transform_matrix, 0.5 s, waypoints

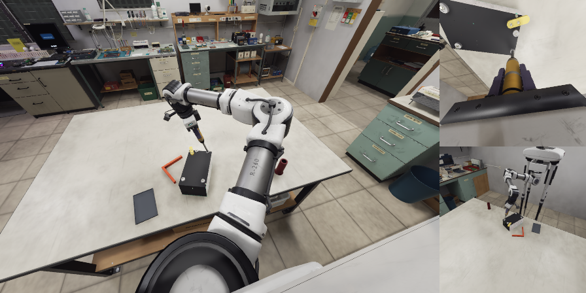R 784 -81 242, -2 -28 -96, 100 0 -2, 30. Base. Head -17 47. Camera 246 -23 714, 66 -20 -73, -29 -96 0
matrix: -0.003 1.000 -0.016 0.784 0.959 -0.002 -0.282 -0.081 -0.282 -0.016 -0.959 0.242; gripper: 0.030
base: 0.000 0.000 0.000
head: -0.298 0.813

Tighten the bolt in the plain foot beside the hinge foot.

matrix: -0.002 1.000 -0.015 0.785 0.912 -0.005 -0.410 -0.061 -0.410 -0.014 -0.912 0.240; gripper: 0.001
head: -0.296 0.813
